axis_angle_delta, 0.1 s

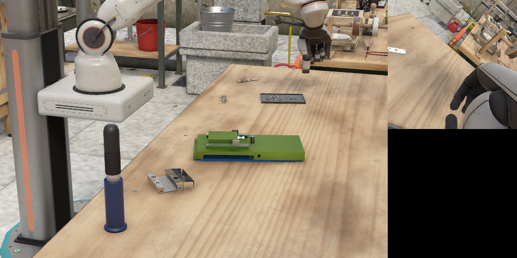R 689 341 833, 2 0 -100, -7 100 0, 1, tips 24 50 154, 26 83 157, 9 62 105, -14 57 94, -30 55 84. Base. Camera 960 -1852 1415, -28 90 -34, 96 30 0

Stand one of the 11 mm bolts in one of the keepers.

position: -1.0 -2.4 -0.5; rotation: -0.02 0.08 1.00 15.5; gripper: 0.1; thumb: 0.0 0.0 0.0; index: 0.0 0.0 0.0; middle: 0.0 0.0 0.0; ring: 0.0 0.0 0.0; little: 0.0 0.0 0.0
base: 0.0 0.0 0.0
